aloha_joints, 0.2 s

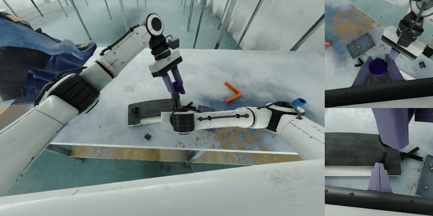R joints 56 32 -88 122 19 -93 93, 453 -95 32, 61 -3 -79, -7 -100 -2, 0. L joints 76 -7 -56 49 88 -102 -84, 461 -114 179, -38 -38 -84, -66 75 -4, 37. Torso joints 329. Base. Head -6 54. Camera 143 -8 529, 58 -6 -81, -10 -99 0
[1.322, -0.123, -0.985, 0.861, 1.542, -1.780, -1.468, 0.29, 0.970, 0.555, -1.536, 2.137, 0.330, -1.622, 1.618, 0.00, 0.329, 0.000, 0.000, 0.000, -0.105, 0.942]

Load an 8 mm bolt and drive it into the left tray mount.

[1.337, -0.117, -0.974, 0.857, 1.555, -1.802, -1.463, 0.21, 0.955, 0.561, -1.542, 2.120, 0.336, -1.604, 1.622, 0.00, 0.329, 0.000, 0.000, 0.000, -0.105, 0.942]
